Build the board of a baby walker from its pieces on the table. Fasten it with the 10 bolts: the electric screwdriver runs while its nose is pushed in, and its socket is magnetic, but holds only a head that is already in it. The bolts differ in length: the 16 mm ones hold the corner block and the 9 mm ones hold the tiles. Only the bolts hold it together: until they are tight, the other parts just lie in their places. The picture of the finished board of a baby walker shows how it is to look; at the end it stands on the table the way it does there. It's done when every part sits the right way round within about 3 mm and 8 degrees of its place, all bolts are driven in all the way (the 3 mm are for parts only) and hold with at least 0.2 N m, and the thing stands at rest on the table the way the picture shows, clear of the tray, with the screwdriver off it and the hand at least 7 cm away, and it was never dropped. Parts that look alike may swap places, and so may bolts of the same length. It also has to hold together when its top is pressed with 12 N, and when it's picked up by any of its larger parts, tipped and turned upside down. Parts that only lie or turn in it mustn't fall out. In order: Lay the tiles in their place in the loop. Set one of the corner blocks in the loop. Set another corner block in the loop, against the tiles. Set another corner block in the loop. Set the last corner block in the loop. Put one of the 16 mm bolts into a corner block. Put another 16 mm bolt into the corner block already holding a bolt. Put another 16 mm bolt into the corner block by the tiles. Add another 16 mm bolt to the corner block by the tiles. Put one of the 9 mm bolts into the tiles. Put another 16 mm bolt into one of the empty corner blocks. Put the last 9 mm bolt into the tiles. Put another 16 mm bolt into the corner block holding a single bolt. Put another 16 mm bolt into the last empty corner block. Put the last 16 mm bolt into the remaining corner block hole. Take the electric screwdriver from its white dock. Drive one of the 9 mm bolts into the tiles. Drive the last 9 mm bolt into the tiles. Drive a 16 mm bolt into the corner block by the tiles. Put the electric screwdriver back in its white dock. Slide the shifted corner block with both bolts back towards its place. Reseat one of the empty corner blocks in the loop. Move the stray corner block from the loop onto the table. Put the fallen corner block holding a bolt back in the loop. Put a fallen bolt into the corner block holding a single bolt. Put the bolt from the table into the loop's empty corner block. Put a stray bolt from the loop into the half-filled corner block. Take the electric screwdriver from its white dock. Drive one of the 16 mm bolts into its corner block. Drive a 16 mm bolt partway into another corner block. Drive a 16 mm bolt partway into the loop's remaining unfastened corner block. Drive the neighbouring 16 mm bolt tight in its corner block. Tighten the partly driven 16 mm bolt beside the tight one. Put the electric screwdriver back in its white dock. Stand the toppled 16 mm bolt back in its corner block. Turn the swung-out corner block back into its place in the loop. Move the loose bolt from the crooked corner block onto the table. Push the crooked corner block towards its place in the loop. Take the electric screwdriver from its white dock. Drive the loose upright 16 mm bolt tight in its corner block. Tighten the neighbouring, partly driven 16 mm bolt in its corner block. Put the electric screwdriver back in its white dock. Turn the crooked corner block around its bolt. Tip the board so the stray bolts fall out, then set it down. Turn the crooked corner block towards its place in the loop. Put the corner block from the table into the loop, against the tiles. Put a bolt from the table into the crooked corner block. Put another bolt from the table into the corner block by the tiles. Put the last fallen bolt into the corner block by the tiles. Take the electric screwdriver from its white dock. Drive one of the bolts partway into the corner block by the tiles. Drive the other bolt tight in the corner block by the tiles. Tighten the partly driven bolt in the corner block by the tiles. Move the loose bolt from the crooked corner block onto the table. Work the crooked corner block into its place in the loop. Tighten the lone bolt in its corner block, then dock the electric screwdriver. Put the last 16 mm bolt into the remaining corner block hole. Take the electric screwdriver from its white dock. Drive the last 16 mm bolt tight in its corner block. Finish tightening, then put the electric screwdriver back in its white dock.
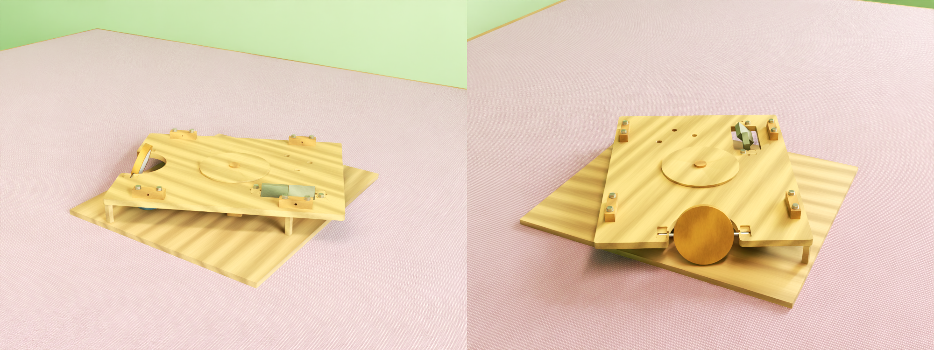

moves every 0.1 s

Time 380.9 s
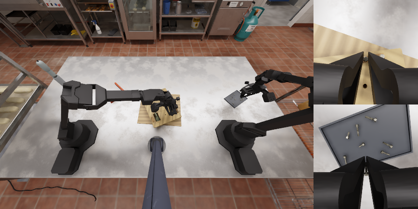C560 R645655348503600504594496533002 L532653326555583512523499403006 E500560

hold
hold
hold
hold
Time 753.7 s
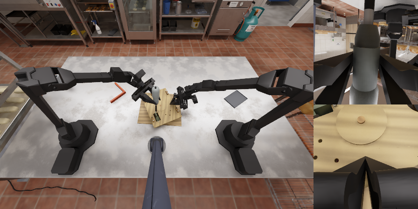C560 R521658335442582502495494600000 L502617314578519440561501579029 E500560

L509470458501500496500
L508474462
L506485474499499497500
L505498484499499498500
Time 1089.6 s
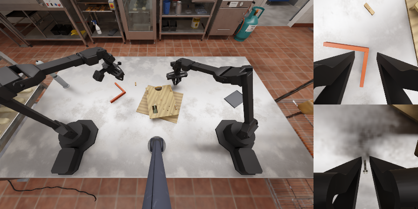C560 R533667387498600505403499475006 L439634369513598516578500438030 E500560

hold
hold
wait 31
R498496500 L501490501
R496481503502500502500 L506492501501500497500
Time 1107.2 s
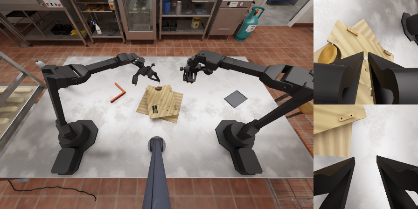C560 R542633370487595529510473596030 L504634365572568485535447423006 E500560

R517491502495522508500 L529505512525507502500
R517491501495522508500 L529503511525507501500
R516490500495522508500 L530501511525508501500
R516489500495523507500 L530499510524508501500
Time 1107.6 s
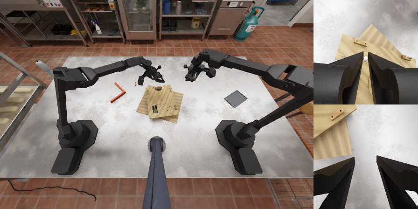C560 R548634370487596525535481592030 L512638368568573497530469410006 E500560

R516490500495523507500 L531498509524508500500
R516490500495522507500 L530498508522507499500
R515491500496522507500 L528499508521506499500
R514491500496521507500 L523505506516505499500
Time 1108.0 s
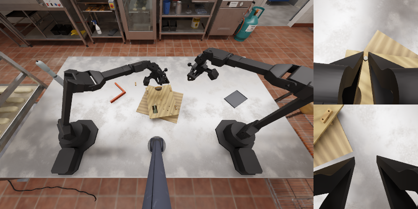C560 R552634370487597521559491580030 L521642370566574509522492403006 E500560

R512492499497519506500 L517510504512504499500
R510491499498514505500 L511510503
R507490499499510504500 L507506504
R505490499500506503500 L505501503
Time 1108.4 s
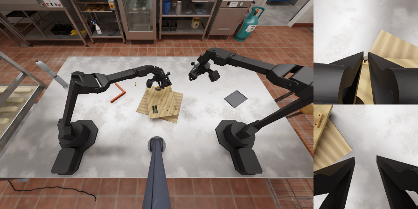C560 R556635370487597518573497569030 L524648370566574513519501402006 E500560

hold
L503494501
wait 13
R500489500
hold
hold
hold
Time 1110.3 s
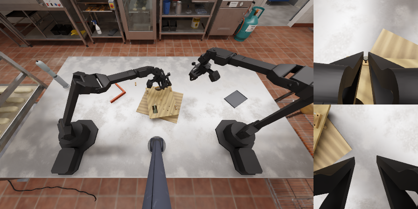C560 R556635370487598518574498567030 L524649371566574513519501402006 E500560

R500489500
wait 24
L502491500
L502493500
L502495499
L502495499
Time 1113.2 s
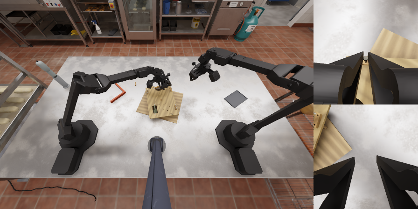C560 R556635370487598517574498567030 L524650371566574513519501402006 E500560

L502495499
L502495499
L503495499
L503495499
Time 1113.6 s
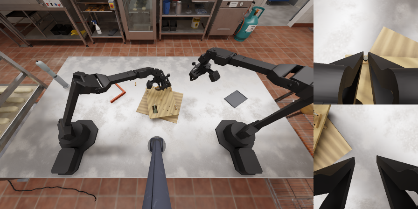C560 R556635370487598517574498567030 L524651371566574514519501402006 E500560

L503495499
L503496499
L503496499
hold
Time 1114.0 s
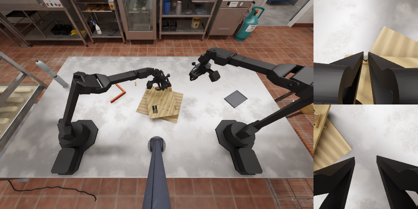C560 R556635370487598517574498567030 L524651371566574514519501402006 E500560

hold
hold
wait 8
L502494501
L502495501
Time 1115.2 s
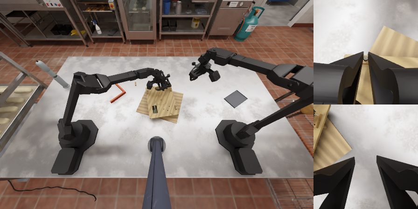C560 R556635370487598517574498567030 L524652371566574514519501402006 E500560

hold
L502495501
L502496501
hold
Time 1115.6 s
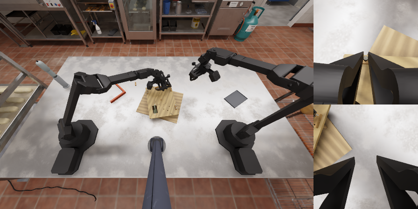C560 R556635370487598517574498567030 L524653371566574513519501402006 E500560

L502497501
hold
hold
L501494501
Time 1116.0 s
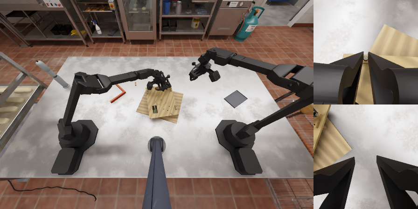C560 R556635370487598517574498567030 L525653371566574513519501402006 E500560

hold
hold
hold
hold
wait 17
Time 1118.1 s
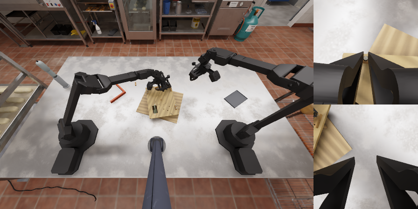C560 R556635370487598517574498567030 L524654371566574513519501402006 E500560

hold
hold
L502492501501500498514
L502487502502500498505
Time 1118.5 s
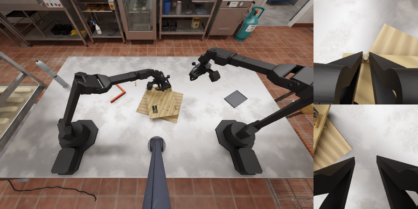C560 R556635370487598517574498567030 L524654370566574513519501402012 E500560

L503481502502500497500
L503479502
hold
R498490500502498502500 L503470502503500496500
R495491500503496501500 L503459503
R493494498502491500500 L496450504503499496500
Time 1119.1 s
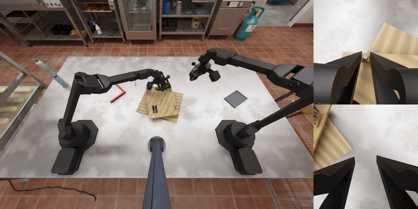C560 R556635370487598517573498568030 L524653370566574513519501402011 E500560

R490497495502487498500 L487443505502498497500
R488499493502482497500 L472442510501495499500
R486499491502480497500 L456451513498491503519
R486499490502478497500 L445460516496488506500
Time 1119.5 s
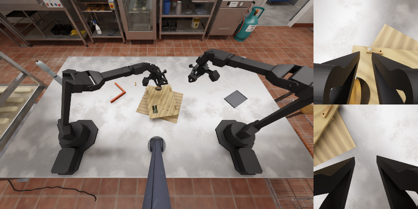C560 R553636367487598516558494581030 L515644372562577514524499403021 E500560

R486498490503477497500 L440465516496487507500
R486499489503477497500 L438468513496487507500
R486499489502477497500 L436470509496487508500
R486500489502477496500 L436471506496486508500
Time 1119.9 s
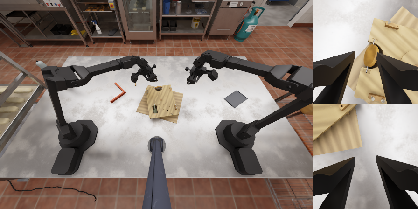C560 R549636364487598514534491594030 L495640376551585517539495408030 E500560

R487500489502477496500 L436473504496486508500
R486499489502477497500 L436475502496486508500
R486499489503477497500 L436477500497486508500
R486499489503477498500 L435479497497485508500
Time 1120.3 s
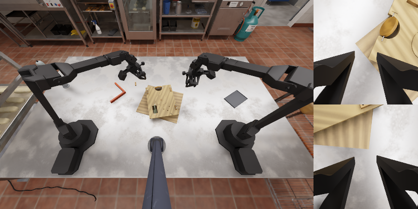C560 R545637360488598513508488599030 L475637376538591517554494416030 E500560

R487499488503477498500 L435480495497484508500
R487499488502476498500 L435481491497484509500
R488500488502477497482 L436483489497484509500
R487501487502477497500 L440484488498485508500
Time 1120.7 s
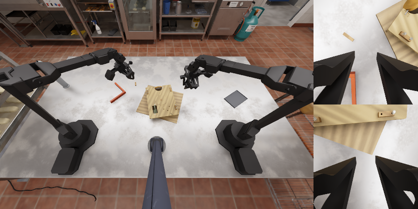C560 R541638356488599511481486597022 L455635373524596517569496428030 E500560

R487500486502477497500 L446485489499486507500
R487500487502477498500 L456486491499489506500
R488500487502477498500 L467488492500492504500
R489500487502477498500 L479489494
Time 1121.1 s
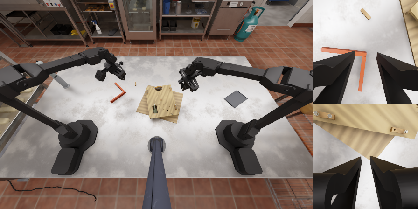C560 R538639352488599510455486588012 L441634370514598516577499437030 E500560

R489500485502477498500
R489501485502477497500 L495489499502499500500
R490501485501477497500
R491501485501477497500
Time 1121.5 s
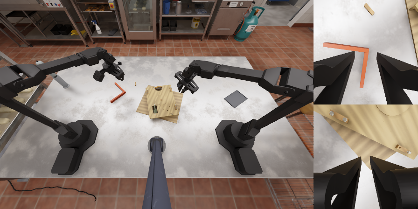C560 R534640347489599509433486573012 L439634370513598516578500438030 E500560

R491500486502477498500
R490500486502477498500
R490500485502476498500
R490501485501476498500
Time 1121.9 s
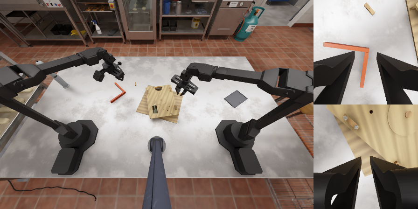C560 R531641342490599508416487552012 L439634370513598516578500438030 E500560

R491501485501477498500
R491501485501477498500
R491501485501477498500
R491501485501477498500
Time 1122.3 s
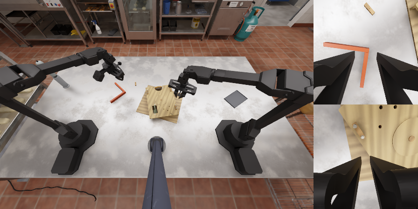C560 R529642338491599506404490527012 L439634370513598516578500438030 E500560

R492501485502477498500
R492500485502477499500
R492500484502477499500
R492501484501476499500
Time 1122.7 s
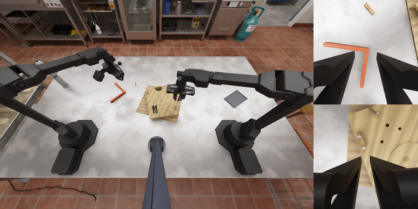C560 R527643333492600505400492501012 L439634370513598516578500438030 E500560

R492501484501477498500
R493501484501477498500
R493500484501477498500
R493500484501476499500
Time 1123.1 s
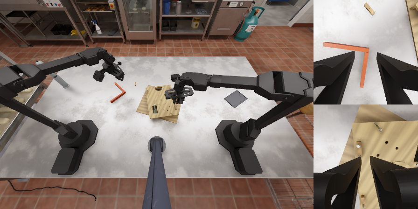C560 R524644328493600504404494474012 L439634370513598516578500438030 E500560

R493500484501476499500
R493499484501477499500
R492499484501477499500
R492498484501477499500
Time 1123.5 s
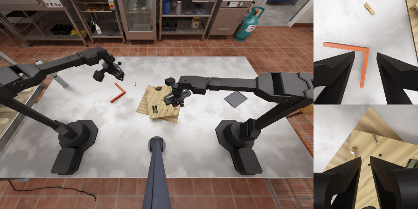C560 R523645323494600503414496449012 L439634370513598516578500438030 E500560

R492498485502478500500
R494501486501479500500
R496506486501480499500
R498513488501483499500
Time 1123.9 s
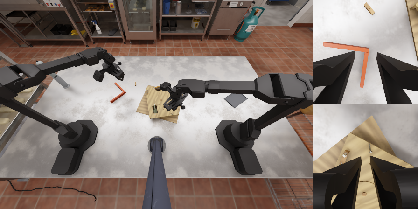C560 R521646318495600503428498430012 L439634370513598516578500438030 E500560

R499518490500486499500
R499519493500490500500
R499517496
R499512498
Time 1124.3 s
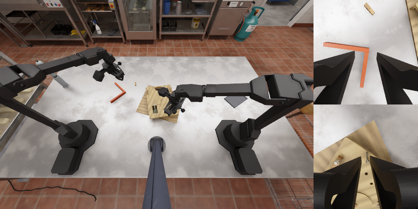C560 R521652316496600502436499423012 L439634370513598516578500438030 E500560

hold
hold
hold
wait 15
R499501499
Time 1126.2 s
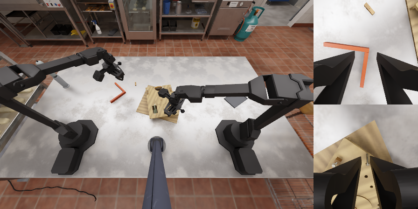C560 R521654316496600502436499423012 L439634370513598516578500438030 E500560

R499503498
R499506498
R499507497
R498507497
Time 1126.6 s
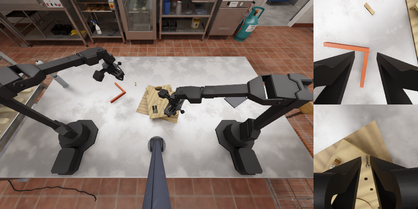C560 R521656316496600502436499423012 L439634370513598516578500438030 E500560

R498506498
R499505499
R499503499
R499502499
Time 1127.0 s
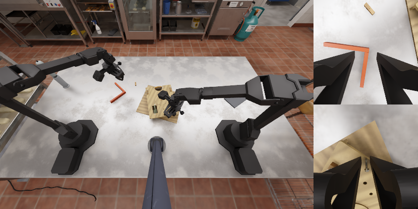C560 R521658316496600502437499423012 L439634369513598516578500438030 E500560

R498502499
R498502499
R498502499
hold
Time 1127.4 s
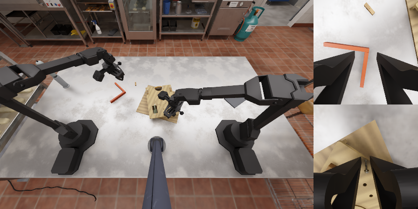C560 R521659316496600502437499423012 L439634369513598516578500438030 E500560

R499500498500500501488
hold
hold
R498500497
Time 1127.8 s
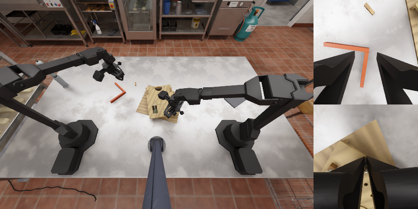C560 R521659316496600502436499423002 L439634370513598516578500438030 E500560

hold
hold
hold
hold
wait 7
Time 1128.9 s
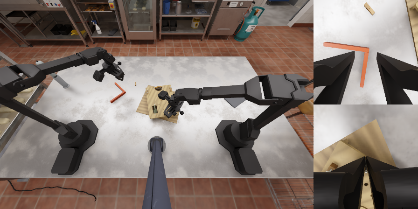C560 R521659316496600502436499423002 L439634369513598516578500438030 E500560

hold
hold
hold
hold
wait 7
